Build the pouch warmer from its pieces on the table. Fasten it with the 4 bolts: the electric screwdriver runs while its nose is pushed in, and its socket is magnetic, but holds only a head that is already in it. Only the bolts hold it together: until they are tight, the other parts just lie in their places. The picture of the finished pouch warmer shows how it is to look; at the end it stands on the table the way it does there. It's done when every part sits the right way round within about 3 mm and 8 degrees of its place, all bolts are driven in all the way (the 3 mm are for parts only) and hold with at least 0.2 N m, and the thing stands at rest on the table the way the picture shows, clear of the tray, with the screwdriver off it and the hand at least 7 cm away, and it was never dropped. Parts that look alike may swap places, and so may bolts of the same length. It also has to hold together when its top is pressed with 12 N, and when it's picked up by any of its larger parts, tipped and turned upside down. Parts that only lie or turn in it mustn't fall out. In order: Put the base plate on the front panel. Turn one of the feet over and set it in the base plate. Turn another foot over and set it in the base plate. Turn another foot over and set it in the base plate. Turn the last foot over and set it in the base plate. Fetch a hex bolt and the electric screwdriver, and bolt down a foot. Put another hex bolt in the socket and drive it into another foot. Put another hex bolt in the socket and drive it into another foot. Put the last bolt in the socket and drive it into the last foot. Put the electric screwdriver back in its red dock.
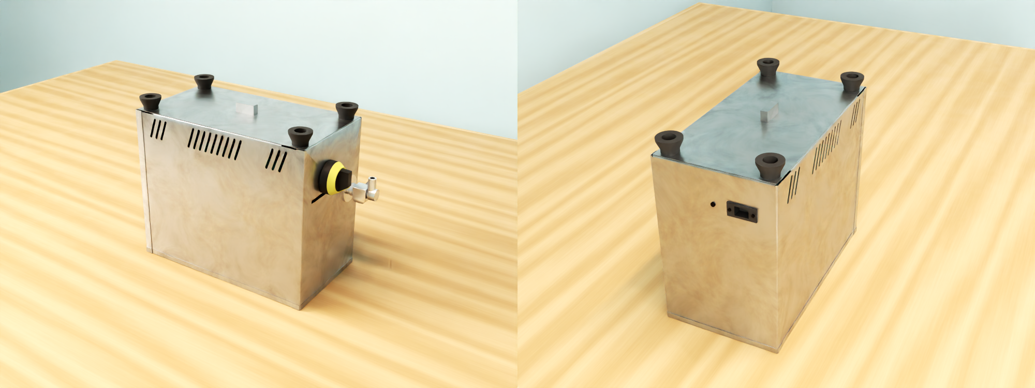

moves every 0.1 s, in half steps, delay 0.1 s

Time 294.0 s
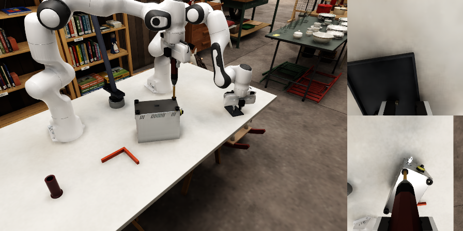C536 R500619517500600500556500417034e381554499 L599712559500600500599500516023e534578605

hold
L500500500500500500497
hold
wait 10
R498504501
R498506501
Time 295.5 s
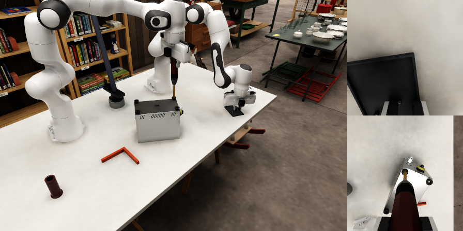C536 R500619517499600500556500417034e381554499 L599712559500600500599500516017e534578605

R500508500
R500510500
hold
R500508500
R500510500
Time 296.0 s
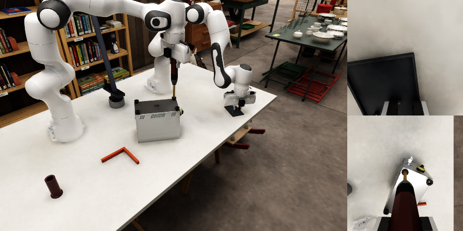C536 R499620517500600500556500417034e381554499 L599712559500600500599500516017e534578605

hold
hold
hold
R500510500
hold
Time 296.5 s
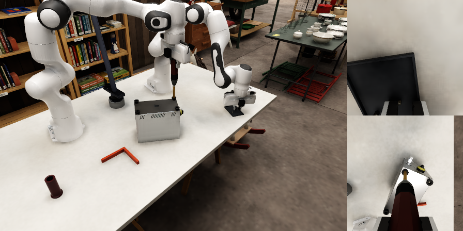C536 R500620517499600500556500417034e381554499 L599712559500600500599500516017e534578605

hold
R498510501
hold
hold
R500510500
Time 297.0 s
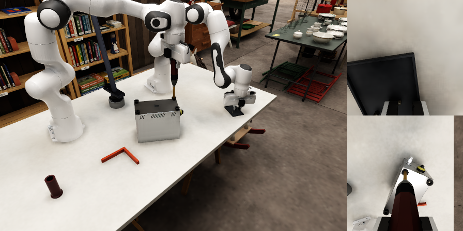C536 R499620517500600500556500417034e381554499 L599712559500600500599500516017e534578605

hold
hold
hold
hold
L500496500
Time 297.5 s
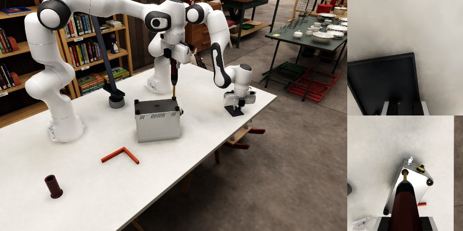C536 R500620517499600500556500417034e381554499 L599712559500600500599500516017e534578605

R500510500 L500492500500504500500
L497488499500512500500
L494488499500522500497
L494488499502536499508
L496492501503548501500
